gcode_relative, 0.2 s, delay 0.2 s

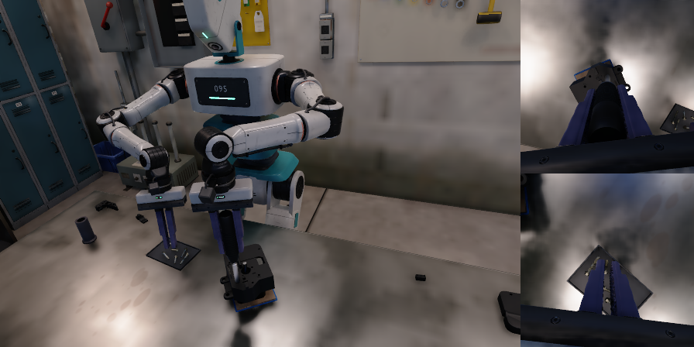R 522 -12 77, 22 12 -97, 46 -89 0, 9. L 579 245 190, 1 1 -100, 43 -90 0, 32. Base. Camera 1065 596 703, -77 -41 -48, -42 90 -9

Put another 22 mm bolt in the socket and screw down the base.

T1 G91 G1 X0.2 Y0.2 Z-2.4 A0.2 B-0.5 C0.1 S12.4
T2 G91 G1 X0.3 Y0.0 Z2.0 A0.0 B0.0 C0.0 S0.0
